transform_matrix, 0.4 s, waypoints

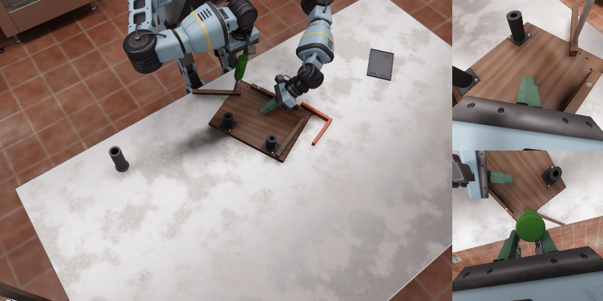R 422 -126 968, -1 0 -100, -6 -100 0, 40. L 546 -96 792, -23 -71 -66, -81 52 -27, 0. Base. Camera 1117 -696 1961, -39 29 -88, 59 81 1
right matrix: 0.998 -0.059 -0.007 0.422 -0.059 -0.998 0.000 -0.126 -0.007 0.000 -1.000 0.968; gripper: 0.040
left matrix: -0.538 -0.810 -0.235 0.546 -0.475 0.521 -0.709 -0.096 0.696 -0.270 -0.665 0.792; gripper: 0.000
base: 0.000 0.000 0.000

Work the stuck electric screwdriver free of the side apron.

right matrix: 0.972 0.236 -0.008 0.420 0.236 -0.972 0.001 -0.124 -0.008 -0.003 -1.000 0.967
left matrix: -0.536 -0.810 -0.237 0.544 -0.496 0.530 -0.688 -0.094 0.683 -0.252 -0.686 0.774
